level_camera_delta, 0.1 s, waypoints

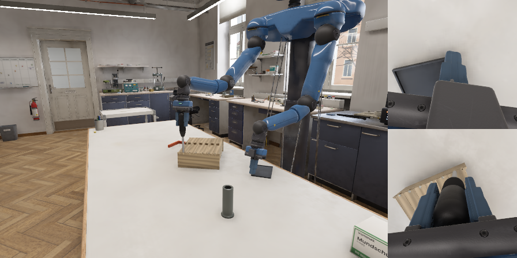R -69 250 1185, -7 98 -17, -92 0 40, 36. L 286 478 1068, -18 97 -18, -71 0 71, 0. Base. Camera 501, 0 23 97, 100 2 0

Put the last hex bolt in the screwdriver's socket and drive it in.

R500510500500499500492 L511501511500499500500 B500500500
